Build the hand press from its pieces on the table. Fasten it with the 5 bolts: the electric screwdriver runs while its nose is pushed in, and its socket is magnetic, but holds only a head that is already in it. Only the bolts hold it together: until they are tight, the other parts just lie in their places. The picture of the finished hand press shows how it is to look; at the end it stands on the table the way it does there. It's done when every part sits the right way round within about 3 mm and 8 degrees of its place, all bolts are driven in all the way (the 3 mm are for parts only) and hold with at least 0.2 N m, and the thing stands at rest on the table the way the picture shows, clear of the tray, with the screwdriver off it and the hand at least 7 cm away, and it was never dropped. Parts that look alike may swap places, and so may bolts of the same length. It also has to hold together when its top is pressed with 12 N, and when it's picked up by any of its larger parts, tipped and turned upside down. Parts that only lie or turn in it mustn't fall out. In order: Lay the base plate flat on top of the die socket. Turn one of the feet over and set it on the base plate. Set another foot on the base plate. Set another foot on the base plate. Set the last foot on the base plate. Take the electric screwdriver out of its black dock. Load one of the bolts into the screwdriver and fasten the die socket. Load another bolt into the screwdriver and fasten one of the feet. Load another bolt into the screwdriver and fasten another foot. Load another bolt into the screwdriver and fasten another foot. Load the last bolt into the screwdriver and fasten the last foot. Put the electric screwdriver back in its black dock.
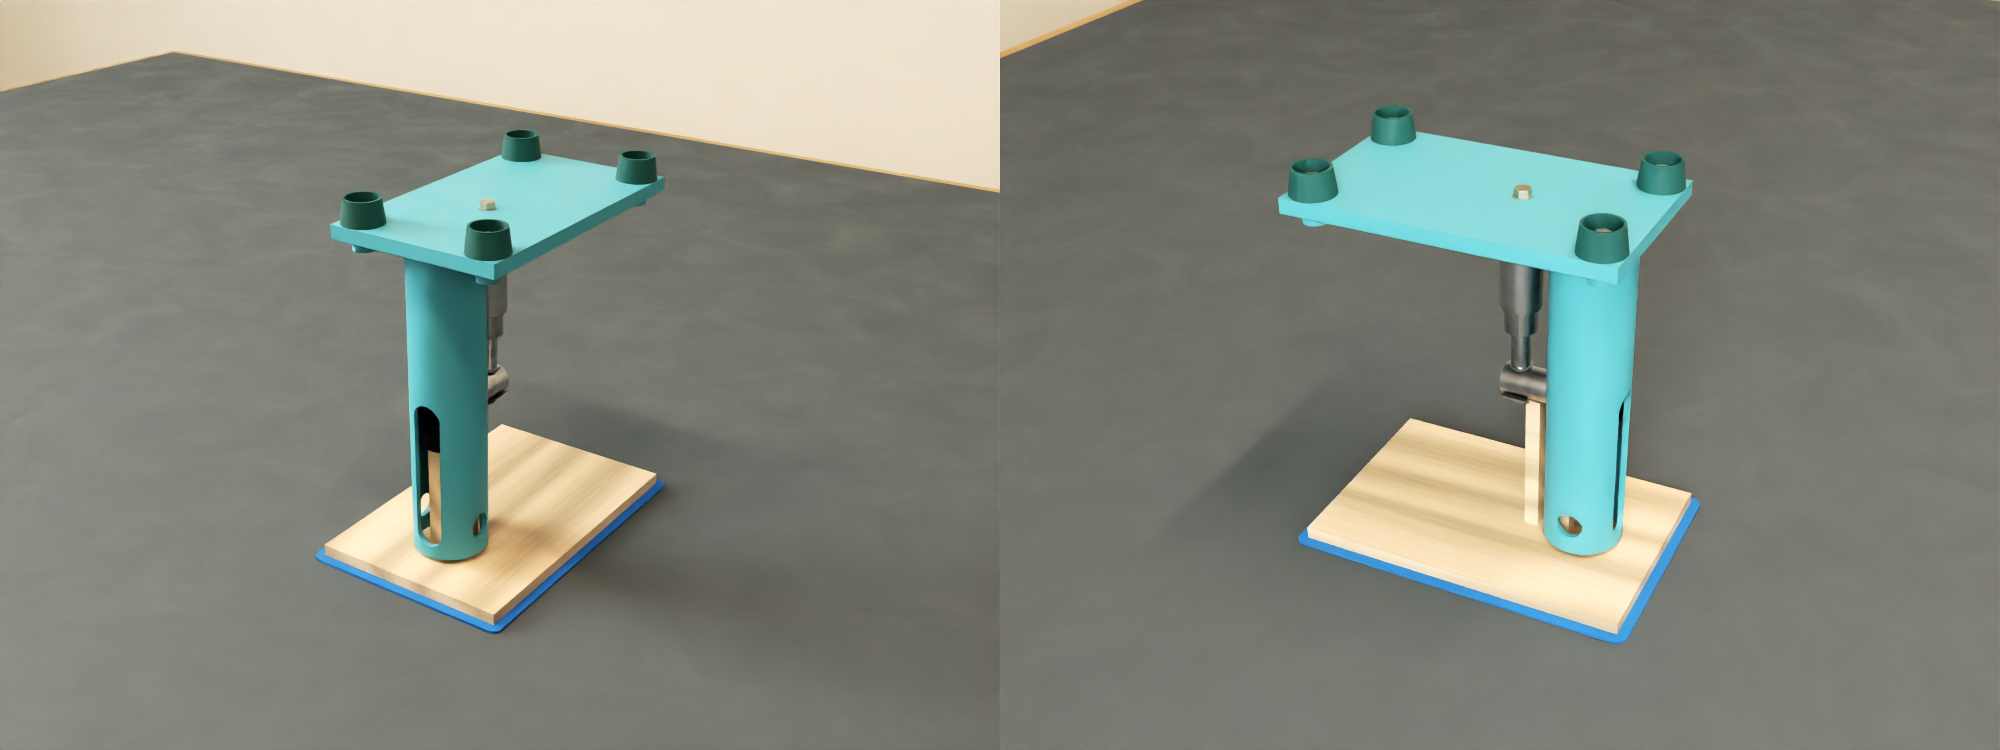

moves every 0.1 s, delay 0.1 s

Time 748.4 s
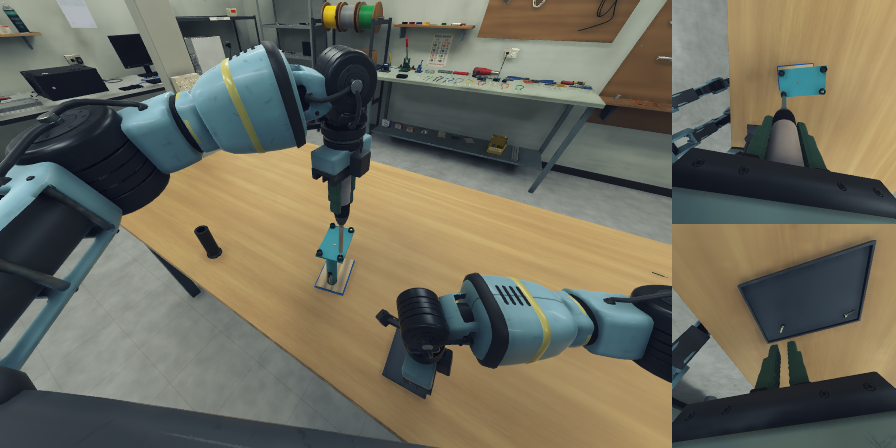C544 R550640275526595484551500586012e610573271 L505572333500600499559500581032e435532304

hold
hold
hold
hold
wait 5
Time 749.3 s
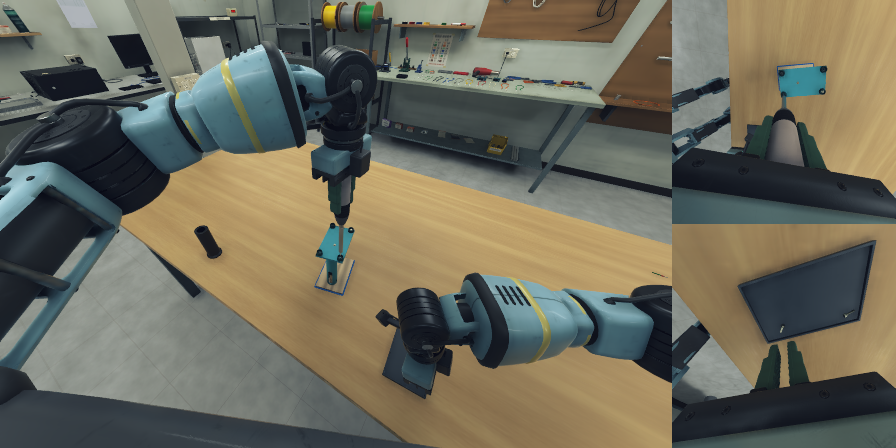C544 R550640275526595484551500586012e610573271 L505572333500600499559500581032e435532304

hold
hold
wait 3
L500501500
L499503500
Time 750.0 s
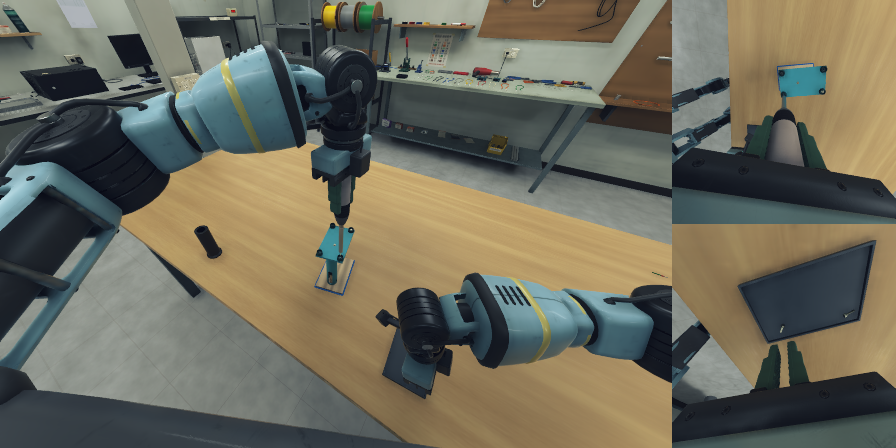C544 R550640275526595484551500586012e610573271 L505572333500600499559500581032e435532304

L499505499
L499505499
L500504499
L500502500
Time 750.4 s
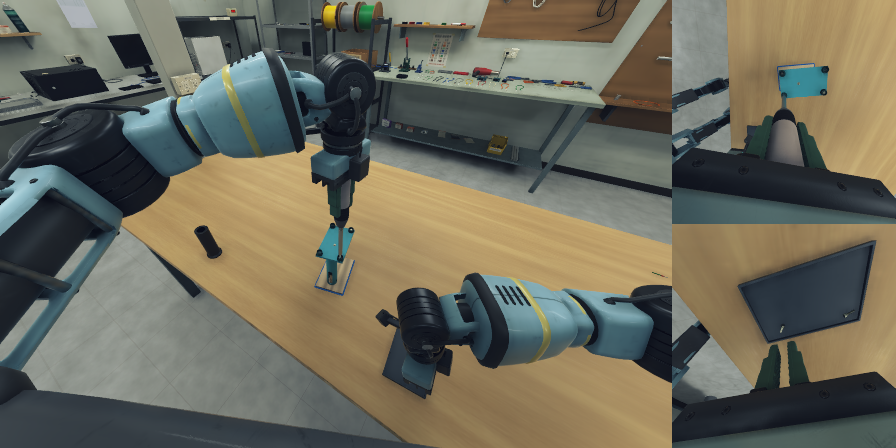C544 R550640275526595484551500586012e610573271 L505574333500600499559500581032e435533304

L500502500
L500502500
L500502500
L500501500
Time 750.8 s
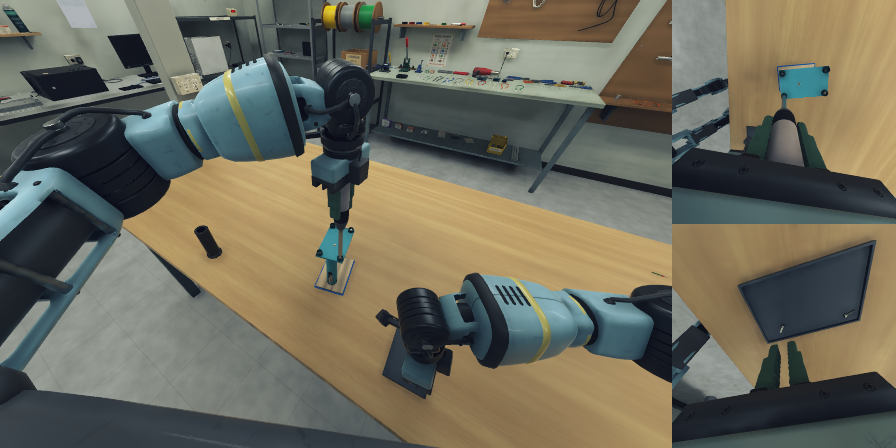C544 R550640275526595484551500586012e610573271 L505576333500600499559500581032e434534304

L500502500
L500502500
L500502500
L500502500
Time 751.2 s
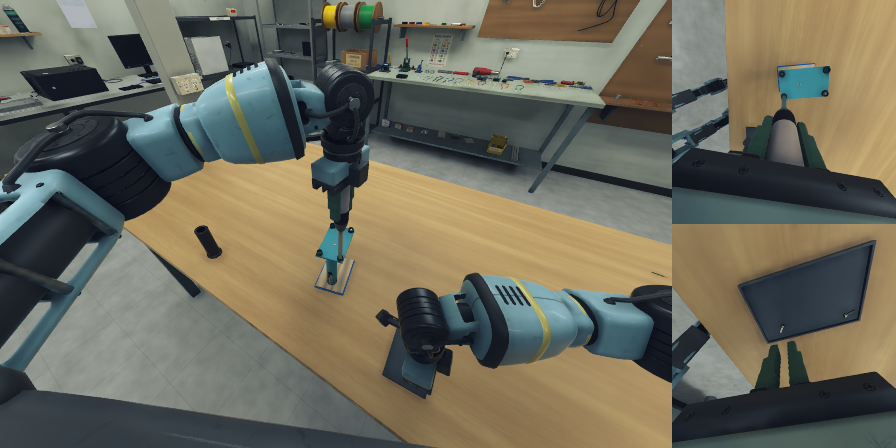C544 R550640275526595484551500586012e610573271 L505577333500600499559500581032e434534304

L500502500
hold
L500503500
hold
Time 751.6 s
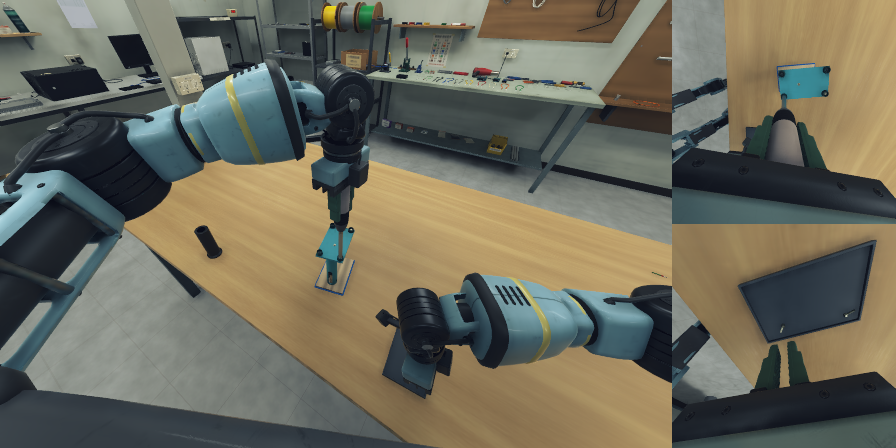C544 R550640275526595484551500586012e610573271 L505577333501600500559500581032e434535305

hold
hold
Le501510501
hold
hold
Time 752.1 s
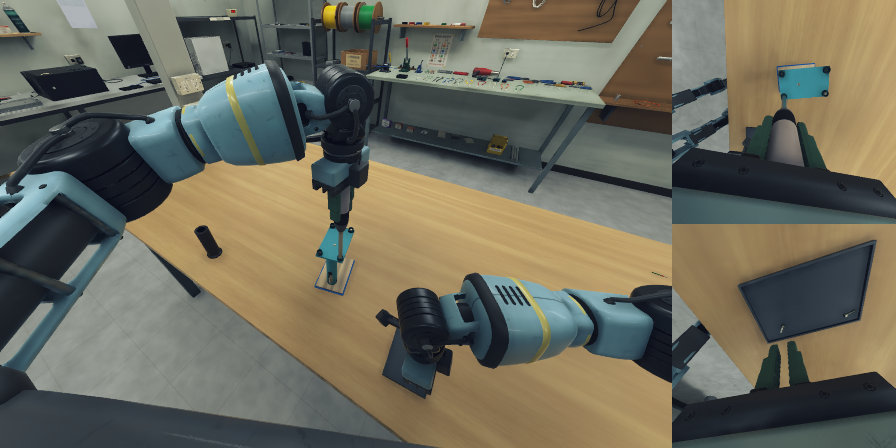C544 R550641275526595484551500586012e610573271 L505577333500600500559500581032e435537305

L500502500
hold
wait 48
L500505500
L500507500
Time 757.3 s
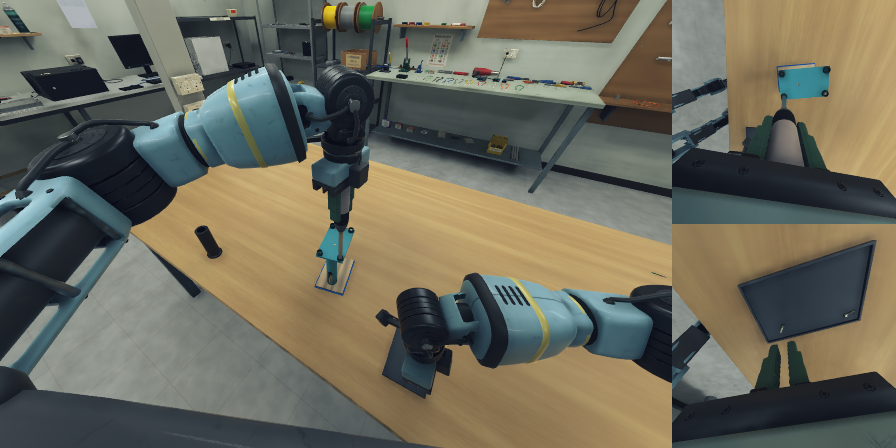C544 R550641275526595484551500586012e610573271 L505577333500600500559500581032e435537305

L500507500
L500506500
L500507500
L500507500
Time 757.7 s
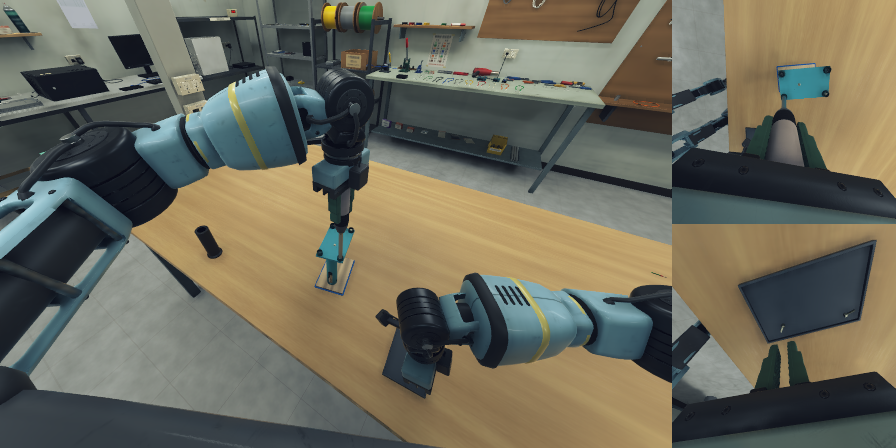C544 R550641276526595484551500586012e610573271 L505578333500600500559500581032e435538305

L500508500
hold
L500508500499501500500
L500509501
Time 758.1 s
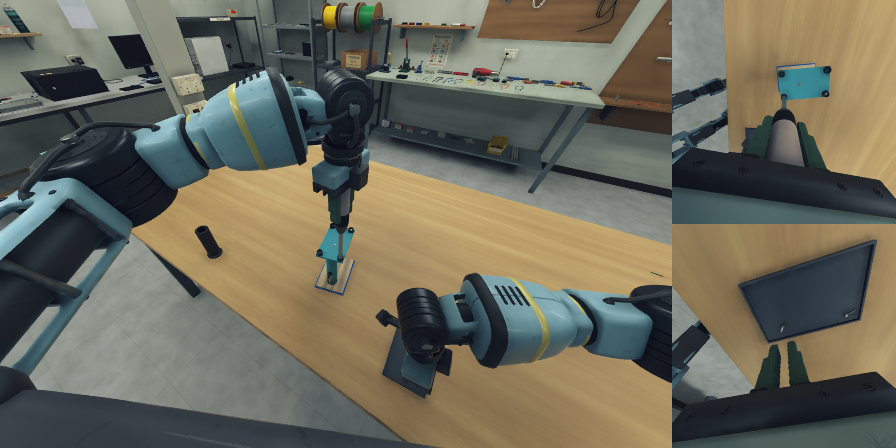C544 R550641276526595484551500586012e610573271 L505578334500600500560500580032e435538305

hold
L500508500
hold
hold
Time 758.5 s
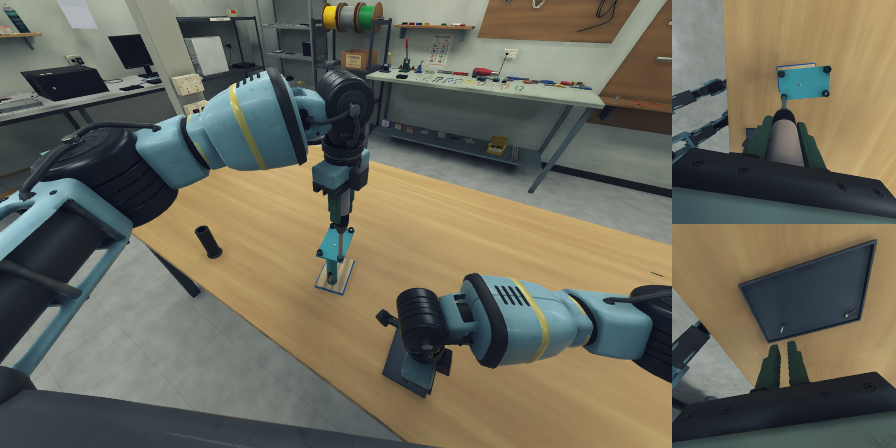C544 R550641275526595484551500586012e610573271 L505578334500600500560500580032e435538305

L500508500
L500509500
L500508500500501500500
hold
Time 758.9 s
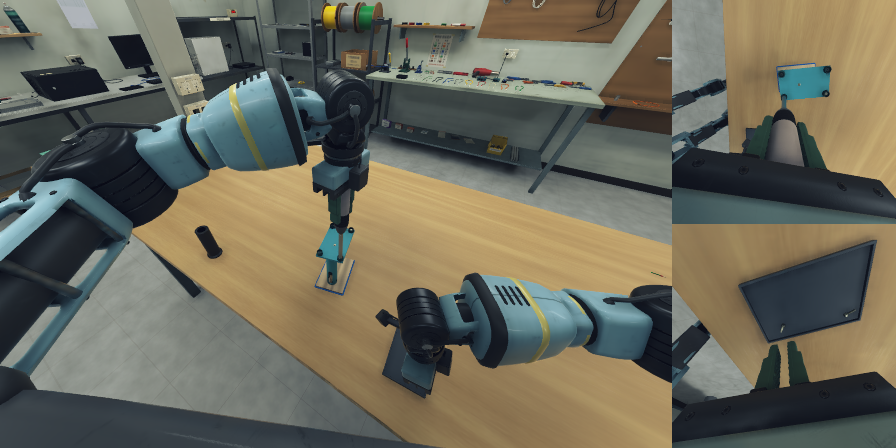C544 R550641276526595484551500586012e610573272 L505579334500600500560500580032e435538305

hold
L499509501
hold
hold
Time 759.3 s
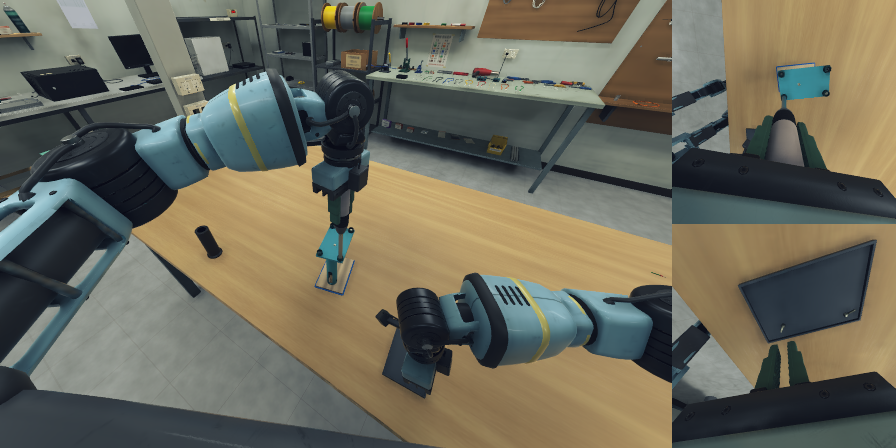C544 R550641276526595484551500586012e610573272 L505579334501600500561500580032e434538305

hold
hold
hold
hold
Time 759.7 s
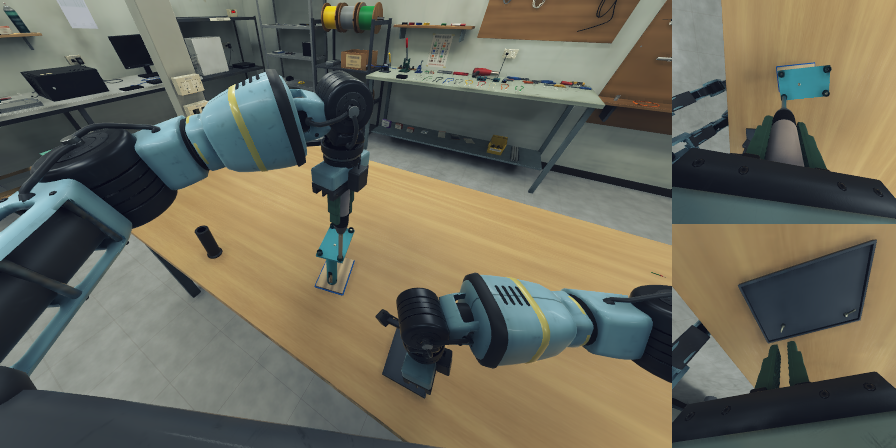C544 R550641276526595484551500586012e610573272 L505579334501600500561500580032e434538305

hold
hold
L500509500499501500500
hold
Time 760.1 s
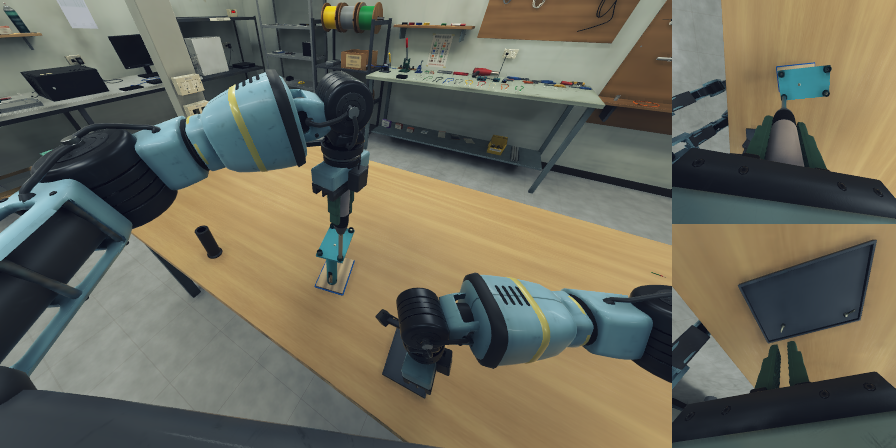C544 R550641276526595484551500586012e610573272 L505579334501600500561500579032e434538305

hold
hold
hold
hold
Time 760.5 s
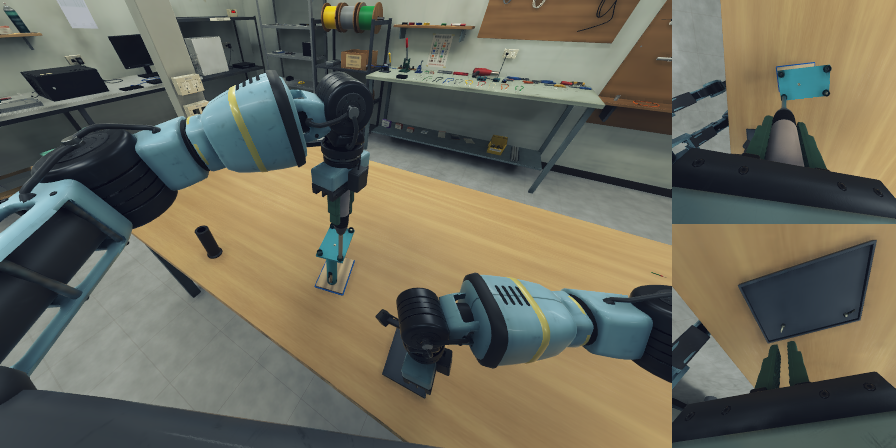C544 R550641276526595484551500586012e610573271 L505579334501600500561500579032e434538305

hold
hold
L500509500
hold
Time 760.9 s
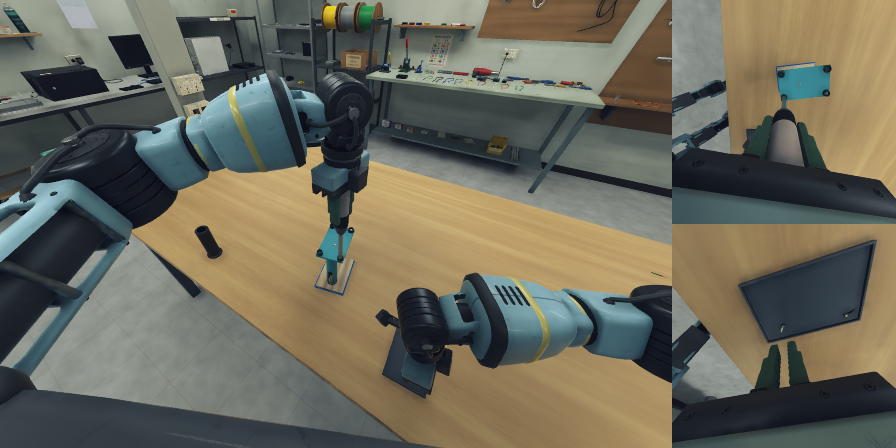C544 R550641276526595484551500586012e610573271 L505579334501600500561500579032e434538305

L500508500500501500500
hold
L500509501
L500500501500500500500
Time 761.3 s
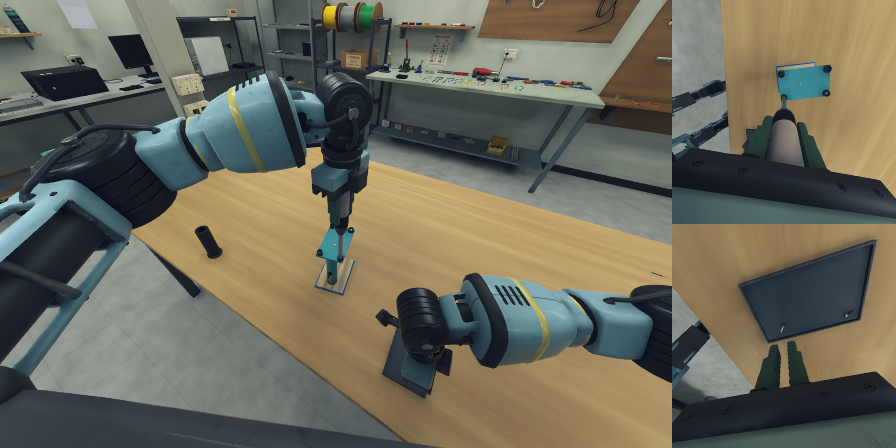C544 R550641276526595484551500586012e610573272 L505579333501600500562500579032e434538305

hold
hold
hold
hold
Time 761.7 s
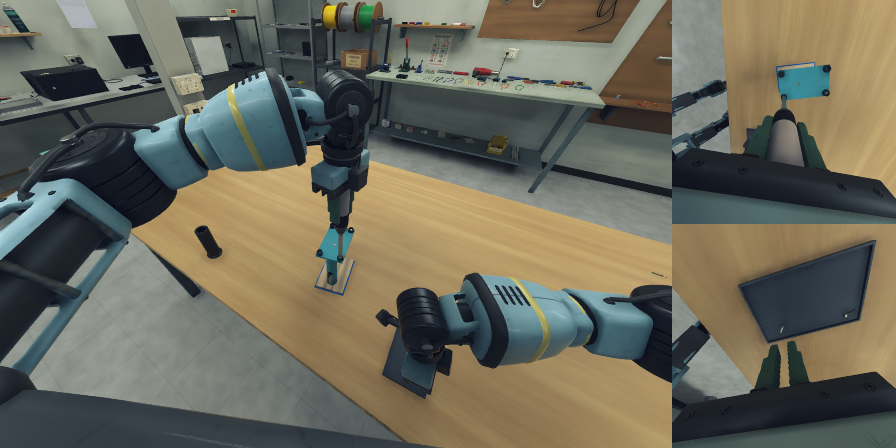C544 R550641275526595484551500586012e610573271 L505578333501600500561500579032e434538305

hold
hold
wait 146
R500501500500502500500
R500502500500505500500
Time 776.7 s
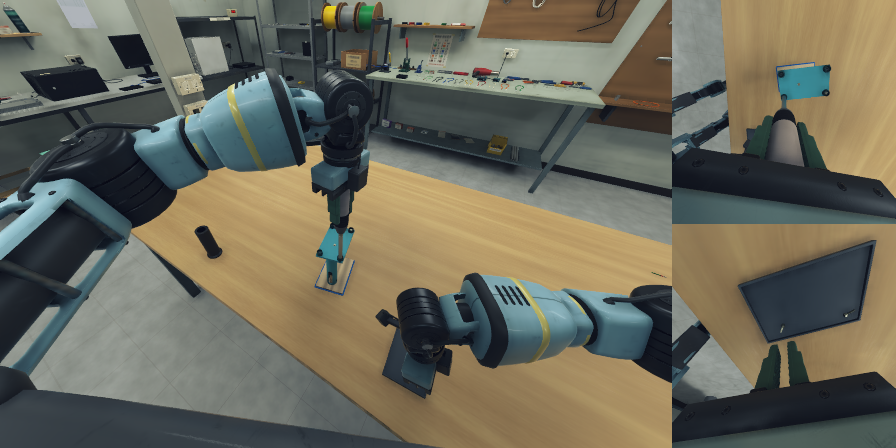C544 R550641275526595484551500586012e610573271 L505579333501600500561500579032e434538305

R500503500500510500500
R499504500500515500500
R499506500500518500500
R499507500500519500500
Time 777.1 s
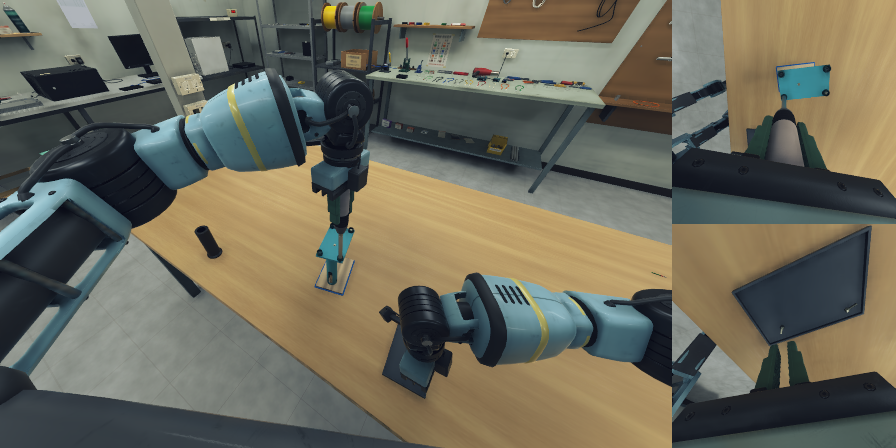C544 R550642275523595480566500575012e611575270 L505579333501600500561500579032e434538305

R499507500500518500500
R499507500500517500500
R499508499500513501500
R499509500500507501500
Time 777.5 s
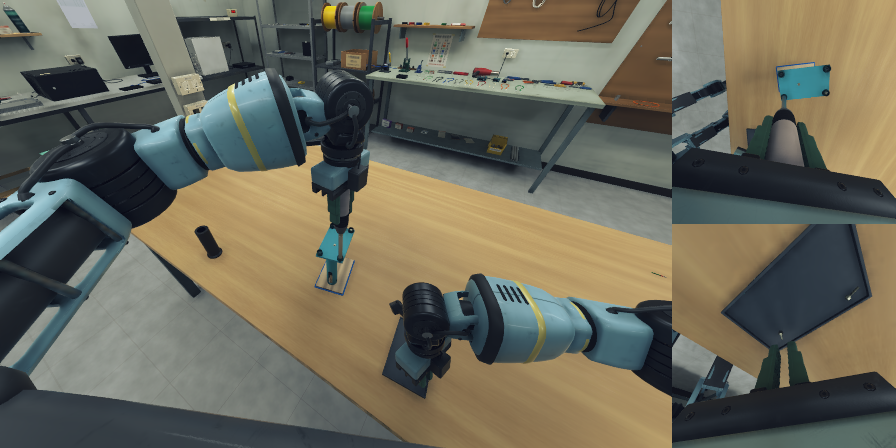C544 R550645275517595474583500556012e613578267 L505579333501600500561500579032e434538305

R500508500500503500500
R500505500
R500503501
R500502501
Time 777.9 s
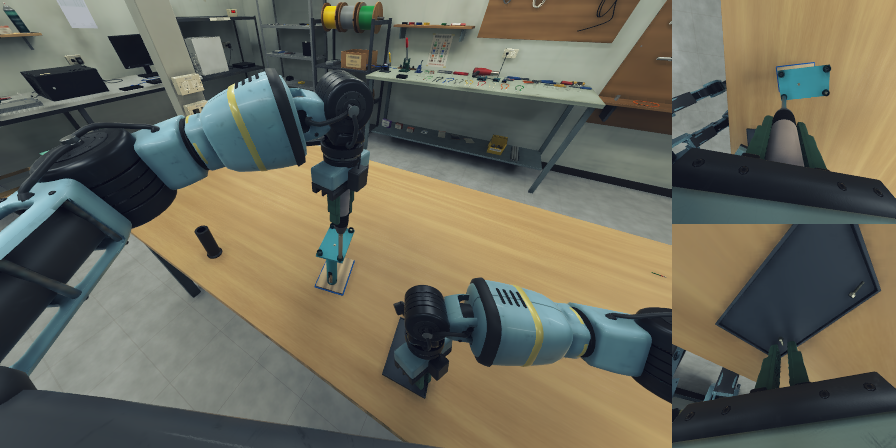C544 R550648275516595473586501552012e612579266 L505579333501600500561500579032e434538305

R500501500
R500501500
R500501500500500500488
hold
hold
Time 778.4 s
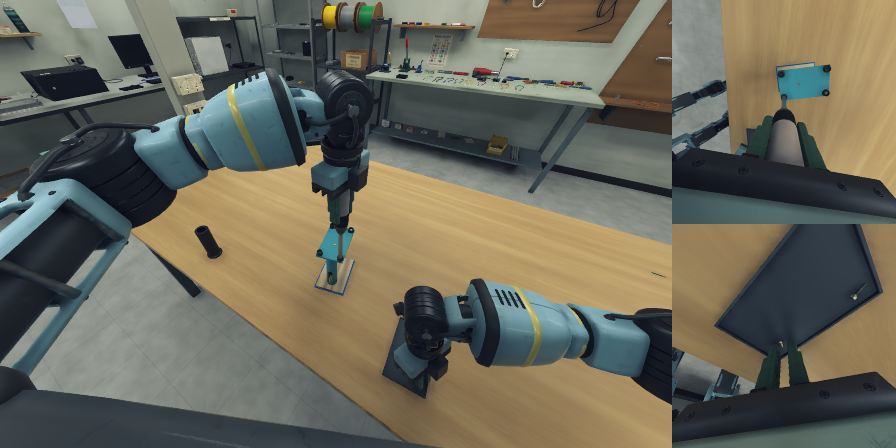C544 R550649275516595473585501552004e612579266 L505579333501600500561500579032e434538305

hold
R500501500
hold
R500502500
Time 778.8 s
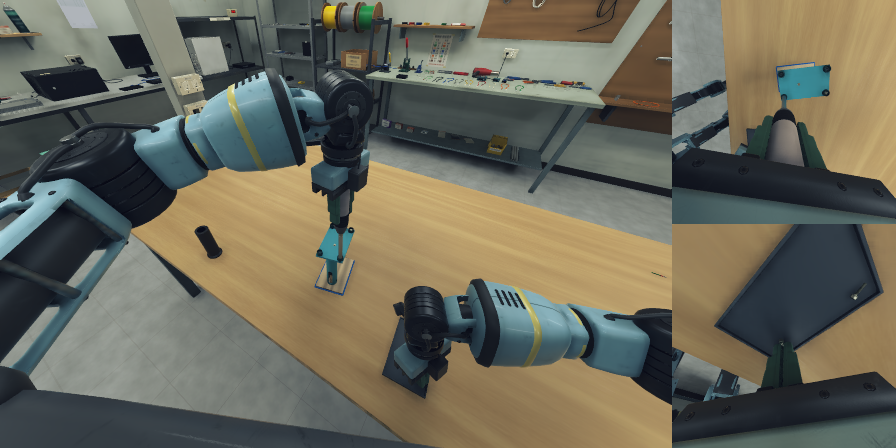C544 R550649275516595473585501552002e612579266 L505579333501600500561500579032e434538305

hold
hold
hold
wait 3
Re499527483
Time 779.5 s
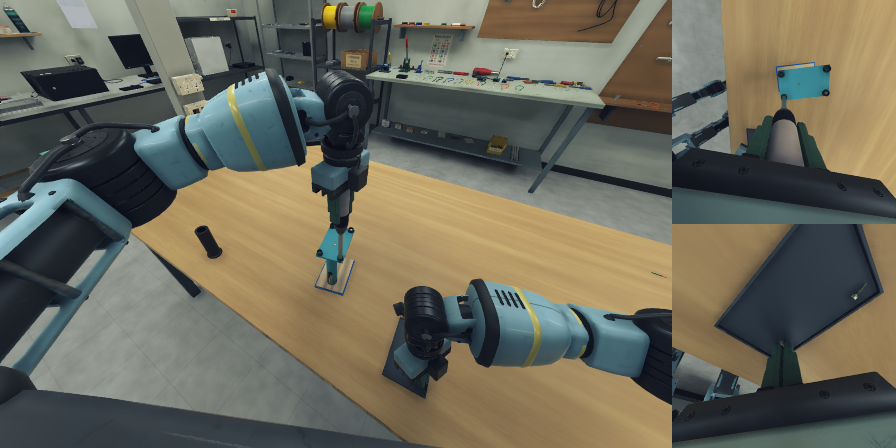C544 R550649275516595473585500552002e612579266 L505579333501600500561500579032e434538305

hold
hold
hold
hold
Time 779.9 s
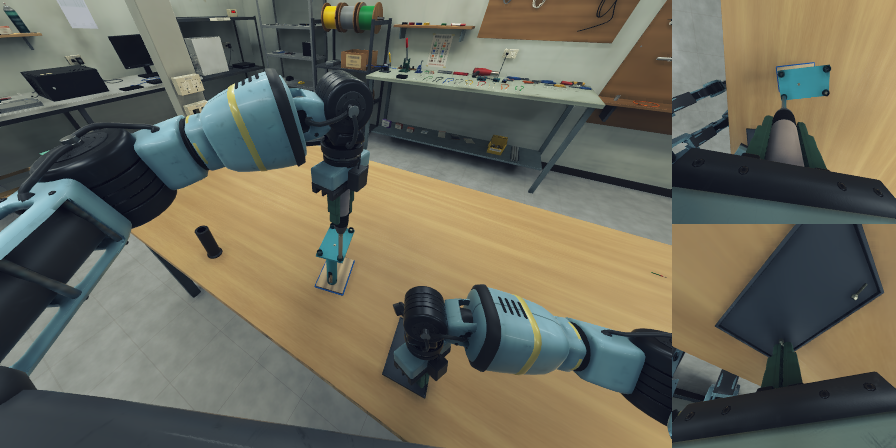C544 R550649275515595473585501552002e612586262 L505579333501600500561500579032e434538305

hold
hold
hold
hold
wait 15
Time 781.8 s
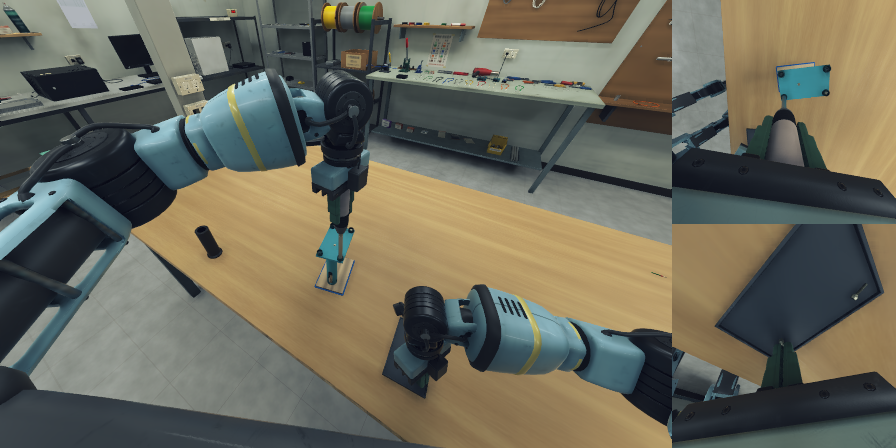C544 R550649275515595473585501552002e612586262 L505579333501600500561500579032e434538305

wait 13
R501500500 L500501501
R501497500 L500499501
R500493502501499501500 L500496500500501500500
R498490504502499502500 L502493499500502500500
R496488507504498505500 L504489497501505500500
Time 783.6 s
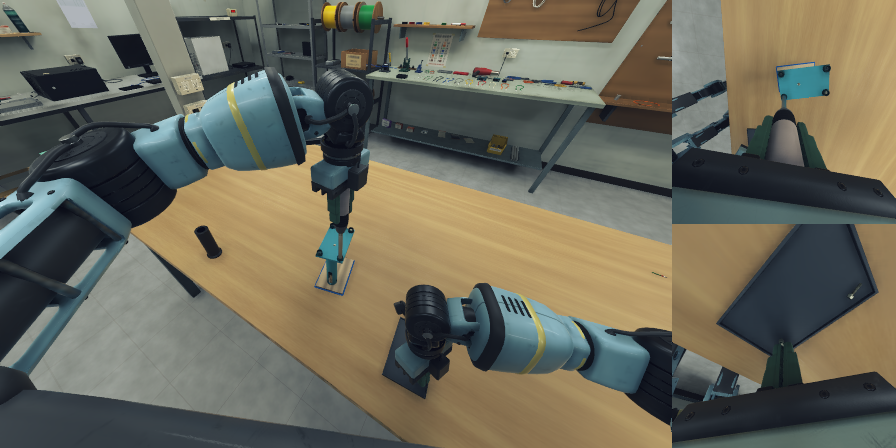C544 R549646276514596475585501553002e613585262 L505578333500600500562500578032e435537305

R493485511506496508500 L508486493501509500500
R491483515509494511500 L512488490500513500500
R489483520511492515500 L516489488500518500500
R487483524513490518500 L519489486500521500500e514487498
